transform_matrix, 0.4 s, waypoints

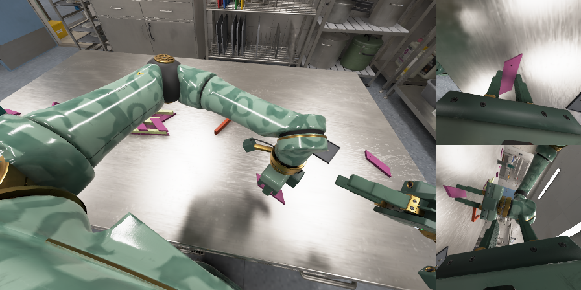R 419 -99 207, 0 100 0, -50 0 87, 42. L 422 14 57, -1 0 -100, 98 -19 -1, 27. Base. Head 31 52. Camera 184 38 486, 53 32 -79, 51 -86 0
right matrix: -0.866 -0.500 0.001 0.419 0.002 -0.001 1.000 -0.099 -0.500 0.866 0.001 0.207; gripper: 0.042
left matrix: 0.186 0.982 -0.006 0.422 0.982 -0.186 0.004 0.014 0.003 -0.007 -1.000 0.057; gripper: 0.027
base: 0.000 0.000 0.000
head: 0.538 0.906

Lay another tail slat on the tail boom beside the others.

right matrix: -0.866 -0.500 0.001 0.419 0.002 -0.001 1.000 -0.099 -0.500 0.866 0.002 0.207
left matrix: -0.283 0.959 -0.003 0.450 0.959 0.283 0.006 0.154 0.007 -0.001 -1.000 0.069; gripper: 0.000
head: 0.535 0.907
